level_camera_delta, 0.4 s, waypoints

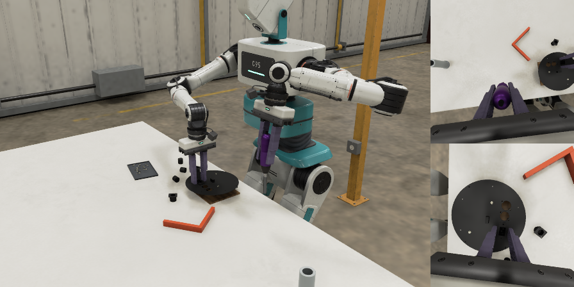R -72 701 1377, 0 100 1, -83 1 -56, 30. L 142 516 1146, -14 98 -9, -56 0 83, 33. Base. Camera 751, -1 38 93, 100 2 0

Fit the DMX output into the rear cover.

R482463487500512500517 L500499500500500500490 B500500500
